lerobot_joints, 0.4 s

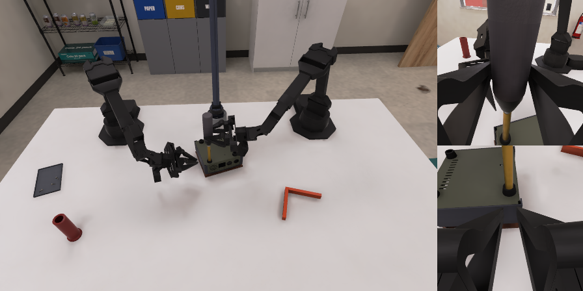R joints 32 23 105 72 61 60, 355 -90 93, -25 82 -51, 95 30 1, 14. L joints 47 19 102 113 48 53, 338 -33 217, -1 -100 -10, -100 1 1, 35. Camera 974 6 810, -70 0 -71, 2 100 -2
{"right_j1.pos": 31.5, "right_j2.pos": 22.6, "right_j3.pos": 105.3, "right_j4.pos": 71.8, "right_j5.pos": 61.1, "right_j6.pos": 60.0, "right_grip.pos": 21, "left_j1.pos": 47.0, "left_j2.pos": 19.1, "left_j3.pos": 102.2, "left_j4.pos": 113.3, "left_j5.pos": 48.1, "left_j6.pos": 52.6, "left_grip.pos": 52}

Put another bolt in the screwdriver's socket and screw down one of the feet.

{"right_j1.pos": 24.4, "right_j2.pos": 14.4, "right_j3.pos": 111.3, "right_j4.pos": 64.0, "right_j5.pos": 62.7, "right_j6.pos": 43.5, "right_grip.pos": 21, "left_j1.pos": 47.0, "left_j2.pos": 19.1, "left_j3.pos": 102.2, "left_j4.pos": 113.3, "left_j5.pos": 48.1, "left_j6.pos": 52.5, "left_grip.pos": 37}
